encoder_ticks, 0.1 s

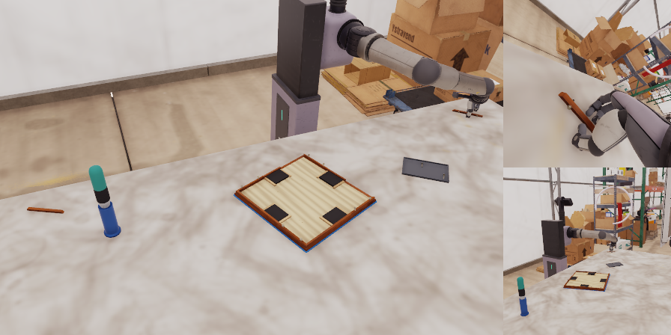R joints 86 78 72 82 -54 -44 -60, 492 -360 -5, 1 2 -100, 72 69 1, 9, tips 14 24 90, 15 54 91, 6 36 62, -8 34 55. Torso joints 673. Base. Camera -857 -1492 914, 27 74 -61, 94 -35 0
3031,2938,2873,2981,1438,1546,1367,9,14,24,90,15,54,91,6,36,62,-8,34,55,673,0,0,2048

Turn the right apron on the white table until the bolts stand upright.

3029,2937,2871,2979,1438,1547,1365,0,15,29,88,16,48,89,6,36,60,-8,34,52,673,0,0,2048
